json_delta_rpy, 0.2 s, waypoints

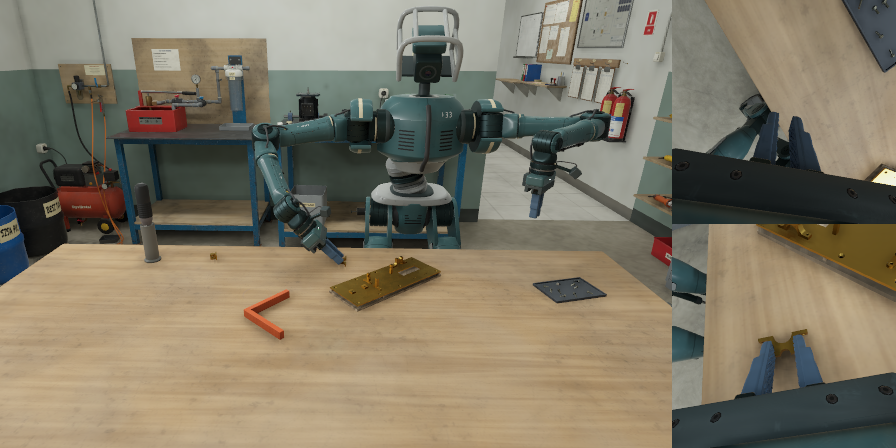R 397 -283 776, 2 71 -71, 100 -3 0, 23. L 347 294 901, 0 0 -100, 76 -65 0, 14. Base. Camera 1583 -280 1347, -93 -1 -37, -1 100 0

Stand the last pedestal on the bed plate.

{"right": {"position": {"x": 0.0, "y": 1.0, "z": 3.0}, "rotation": {"roll": -0.2, "pitch": -0.1, "yaw": 0.0}, "grip": 0.00}, "left": {"position": {"x": 0.4, "y": -0.3, "z": -0.1}}, "base": {"forward": 0.0, "left": -0.1, "turn_left": 0.0}}
